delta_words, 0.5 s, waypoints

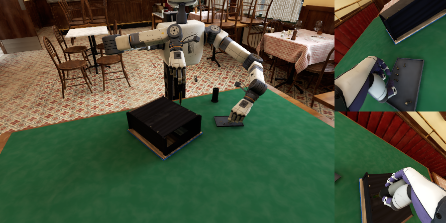R 51 404 886, 1 100 3, 4 3 -100, 26, tips 16 22 124, 24 62 126, 6 64 125, -10 43 56, -22 42 51. L 337 660 877, -17 98 5, 72 9 68, 6, tips 18 -32 106, 18 -62 108, 7 -44 74, -10 -40 66, -21 -40 59. Base. Camera 1441, -2 55 83, 100 4 0

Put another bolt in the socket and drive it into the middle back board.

R right 7 down 6 away 2 close 15t501523494i498490497m500488495r500500500l501499500 L right 0 close 1t500500500i500500500m499500499r500500500l500500500
